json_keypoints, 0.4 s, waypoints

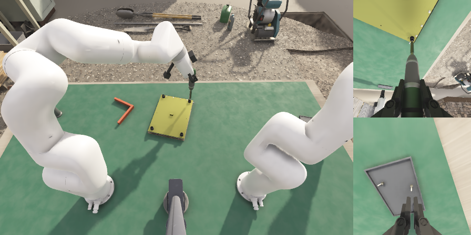R 331 -744 55, -10 5 -99, -50 -87 0, 5. L 518 -85 222, 10 -45 -89, 98 20 0, 29. Camera -90 -1 795, 55 -1 -84, -2 -100 0
{"right": {"points": [342.6, -750.2, 174.3, 337.2, -733.1, 55.0, 324.7, -754.9, 55.1]}, "left": {"points": [506.6, -30.5, 328.6, 542.6, -79.8, 222.4, 494.3, -89.9, 222.2]}}

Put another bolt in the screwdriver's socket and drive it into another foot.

{"right": {"points": [342.0, -749.9, 172.1, 338.2, -731.4, 52.8, 324.5, -755.4, 52.7]}, "left": {"points": [506.7, -30.2, 329.4, 528.5, -82.5, 223.1, 508.6, -86.7, 223.0]}}
